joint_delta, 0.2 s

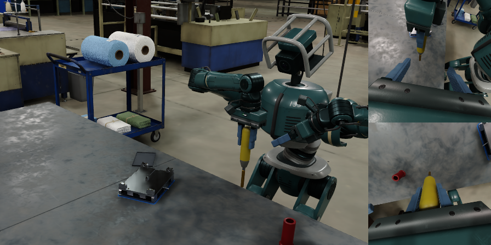R joints 112 4 -85 80 -70 100 78, 413 52 305, 0 0 -100, 1 -100 0, 34. L joints -42 110 61 115 150 -64 -53, 372 166 345, 1 -78 -63, -100 -2 0, 90. Torso joints 323. Base. Camera 1440 740 816, -68 -65 -34, -70 71 3

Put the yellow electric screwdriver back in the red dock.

R501499501498502502500466 L501498500502499500501500 B500529500
